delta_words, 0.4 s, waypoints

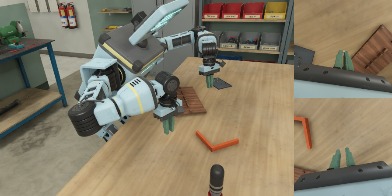R 46 567 785, 0 100 0, -78 0 -63, 17. L 313 597 1224, 5 99 -12, -88 -1 -48, 6. Base. Camera 674, -3 47 88, 100 7 0

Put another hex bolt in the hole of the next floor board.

R right 0 tipaway 0 L left 18 down 4 near 32 tipnear 12 cw 39 tipright 1 close 6 B500500500
